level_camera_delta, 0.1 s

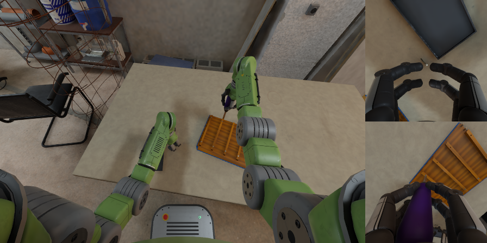R 255 652 541, -2 100 -1, 31 0 -95, 9, tips 19 -19 145, 18 6 145, -18 7 145, -18 -20 145. L -73 797 376, 0 100 3, -75 -3 66, 11, tips 19 14 130, 18 -14 131, -18 -14 131, -18 14 131. Base. Head 0 56. Camera 1589, 0 83 56, 100 0 0

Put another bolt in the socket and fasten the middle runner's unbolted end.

R500499500500500500491t499516492i508474483m508478488r508526488 L503502494498543501501t500500500i500500500m500500499r500500499 B500500500
